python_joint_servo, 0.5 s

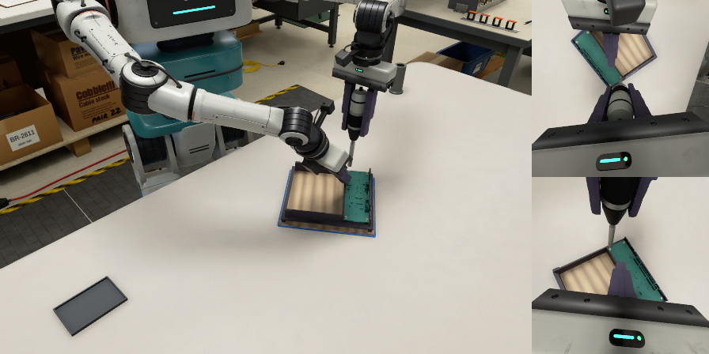R joints 75 -8 -98 51 -67 50 -60, 468 227 55, -12 61 -78, 96 26 6, 0. L joints 76 59 -72 111 86 -98 -13, 425 274 160, -1 -3 -100, -89 -45 2, 37. Torso joints 350. Base. Camera 1157 -319 718, -71 35 -61, 45 89 -1
right.servo_j([1.303, -0.144, -1.706, 0.894, -1.176, 0.865, -1.042])
right.gripper.move(0.000)
left.servo_j([1.318, 1.025, -1.249, 1.934, 1.507, -1.705, -0.223])
left.gripper.move(0.037)
torso.move(0.350)
base.move(0.000, 0.000, 0.000)

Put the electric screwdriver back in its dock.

right.servo_j([1.466, -0.037, -1.721, 1.117, -1.167, 0.906, -0.879])
right.gripper.move(0.037)
left.servo_j([1.369, 1.179, -1.179, 2.054, 1.593, -1.785, -0.144])
left.gripper.move(0.020)
torso.move(0.354)
